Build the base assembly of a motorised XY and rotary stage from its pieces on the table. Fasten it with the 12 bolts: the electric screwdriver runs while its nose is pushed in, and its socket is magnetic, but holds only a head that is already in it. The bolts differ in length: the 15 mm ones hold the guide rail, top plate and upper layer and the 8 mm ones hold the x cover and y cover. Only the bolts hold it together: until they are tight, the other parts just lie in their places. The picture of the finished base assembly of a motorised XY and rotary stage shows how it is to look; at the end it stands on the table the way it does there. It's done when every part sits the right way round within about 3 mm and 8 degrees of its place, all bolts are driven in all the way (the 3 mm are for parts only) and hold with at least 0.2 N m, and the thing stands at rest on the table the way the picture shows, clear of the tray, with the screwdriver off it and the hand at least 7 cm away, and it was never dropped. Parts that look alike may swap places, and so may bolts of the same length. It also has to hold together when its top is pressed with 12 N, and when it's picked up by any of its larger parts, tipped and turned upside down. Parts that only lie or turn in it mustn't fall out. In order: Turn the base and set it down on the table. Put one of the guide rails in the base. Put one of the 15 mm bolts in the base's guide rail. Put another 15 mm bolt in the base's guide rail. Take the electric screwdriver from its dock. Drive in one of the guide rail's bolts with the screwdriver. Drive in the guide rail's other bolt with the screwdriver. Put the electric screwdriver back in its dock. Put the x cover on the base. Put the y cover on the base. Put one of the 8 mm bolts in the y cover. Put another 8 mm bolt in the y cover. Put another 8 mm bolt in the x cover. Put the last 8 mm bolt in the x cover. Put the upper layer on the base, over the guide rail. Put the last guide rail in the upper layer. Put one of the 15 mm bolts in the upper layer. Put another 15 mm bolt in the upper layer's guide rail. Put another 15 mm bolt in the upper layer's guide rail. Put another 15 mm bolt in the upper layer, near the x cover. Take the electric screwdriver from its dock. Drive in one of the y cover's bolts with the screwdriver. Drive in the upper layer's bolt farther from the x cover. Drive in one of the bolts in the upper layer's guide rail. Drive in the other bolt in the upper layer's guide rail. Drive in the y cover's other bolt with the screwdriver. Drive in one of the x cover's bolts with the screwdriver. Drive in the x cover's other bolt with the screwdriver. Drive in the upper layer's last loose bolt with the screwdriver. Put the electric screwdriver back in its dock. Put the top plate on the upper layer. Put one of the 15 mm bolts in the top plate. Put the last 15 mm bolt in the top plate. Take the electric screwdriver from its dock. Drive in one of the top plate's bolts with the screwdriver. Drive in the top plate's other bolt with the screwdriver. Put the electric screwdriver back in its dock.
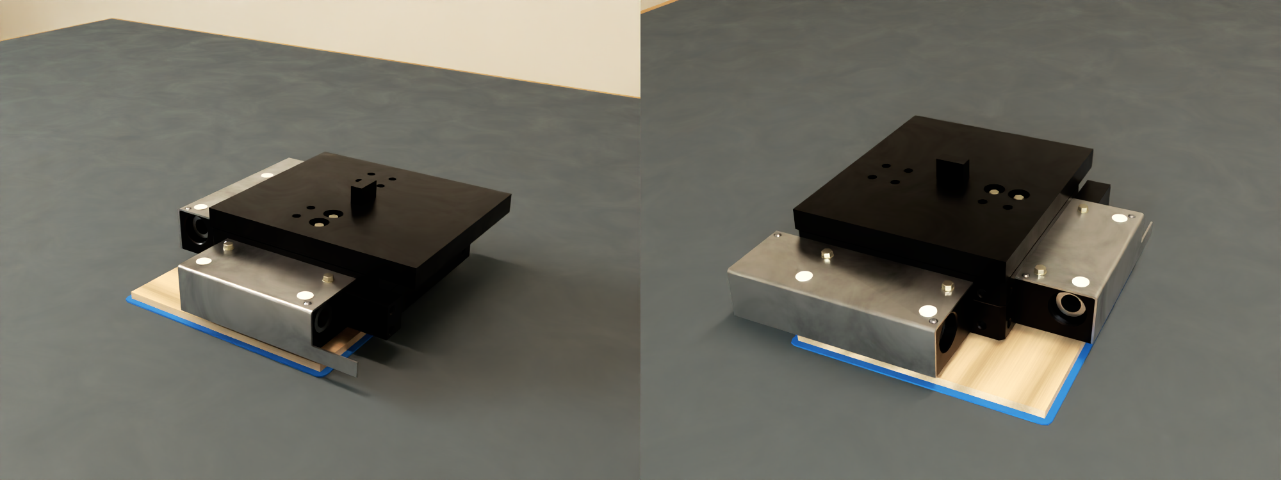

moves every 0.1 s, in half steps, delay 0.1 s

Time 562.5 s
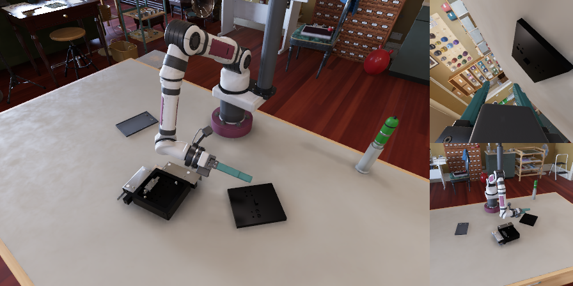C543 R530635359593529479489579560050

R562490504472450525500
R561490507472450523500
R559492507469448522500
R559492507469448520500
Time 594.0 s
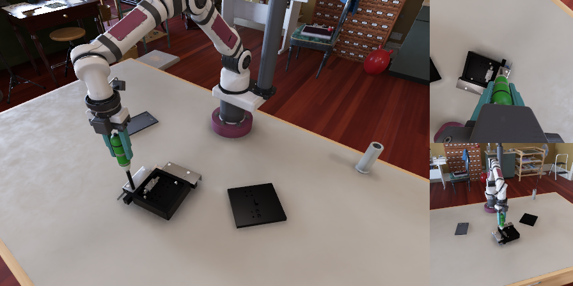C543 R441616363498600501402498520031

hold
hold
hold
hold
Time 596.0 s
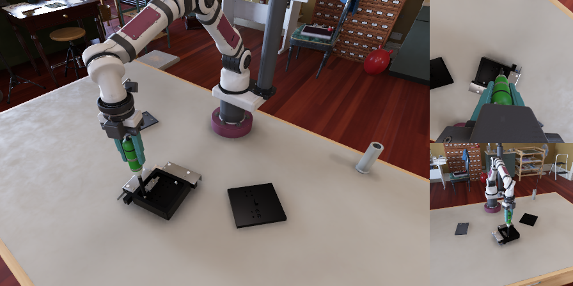C543 R451613356499600501402499521031

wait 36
R500500500
R500502500
R498506499
hold
hold
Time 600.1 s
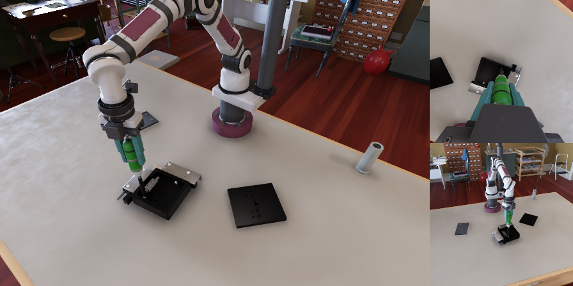C543 R451615356499600501402499521031

hold
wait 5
R502500501
hold
hold
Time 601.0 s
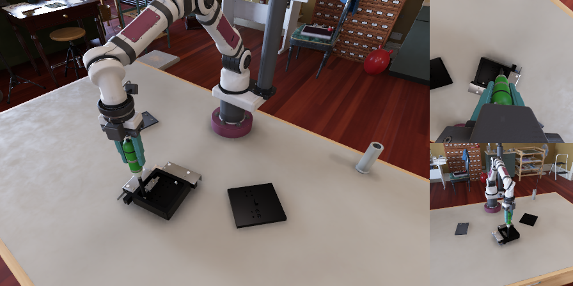C543 R451615356499600501402499521031

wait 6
R500500500
R500504500
R500506500
R500508500
R500508500
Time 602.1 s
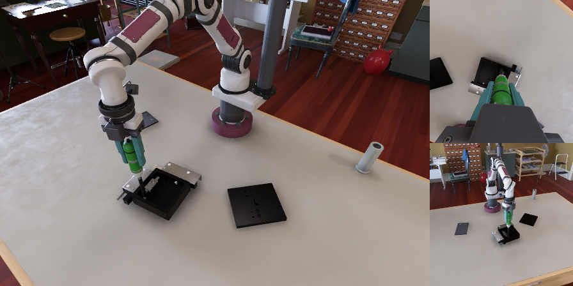C543 R451615356499600501402499521031

R500508500
hold
R501508502
R502508501502500499500
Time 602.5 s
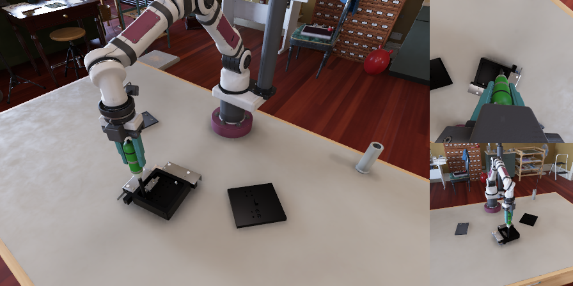C543 R451615356499600501402499521031

hold
R501506502
R501508502
R501508502
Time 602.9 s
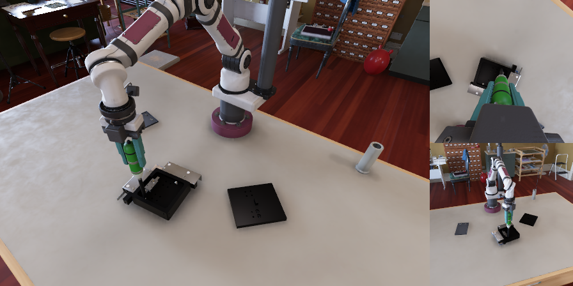C543 R451616356499600501402499521031

R501508502
R501508502
R501510502
hold
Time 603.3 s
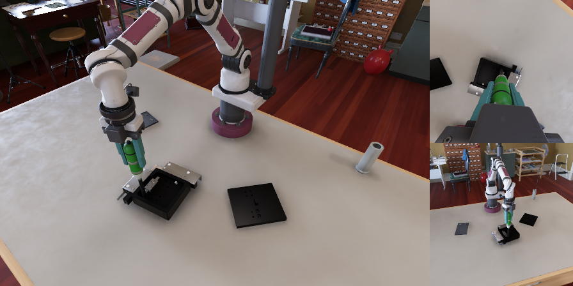C543 R451616356499600501402499521031

hold
hold
hold
R501508502
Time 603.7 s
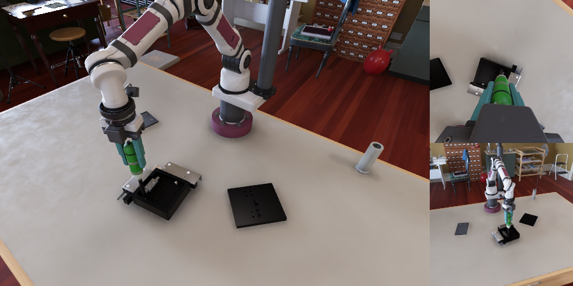C543 R451617356499600500402499521031

R501510502
hold
hold
hold
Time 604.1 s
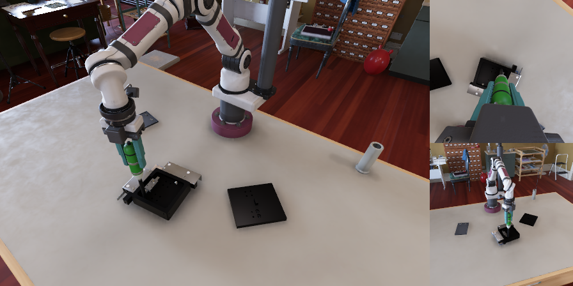C543 R451617356499600500402499521031

hold
R502510501
hold
hold
